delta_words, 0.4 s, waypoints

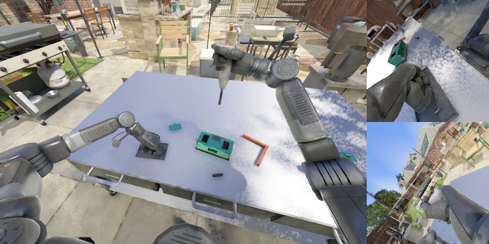R 82 160 460, -98 -8 -17, -16 -3 99, 0, tips 37 63 103, 20 35 73, 5 33 73, -9 28 69, -21 27 69. L -160 594 366, -1 100 0, -96 -1 26, 2, tips 17 -35 106, 18 -60 108, 6 -44 74, -10 -41 66, -21 -39 60. Base. Head 14 42. Camera 597, -1 71 70, 100 1 0

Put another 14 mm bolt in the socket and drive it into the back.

R up 1 tipaway 0t498511494i501509478m500509482r498512481l499513477 L left 1 down 7 near 1 tipaway 0t500500500i500500500m500500499l500500500 B500500500
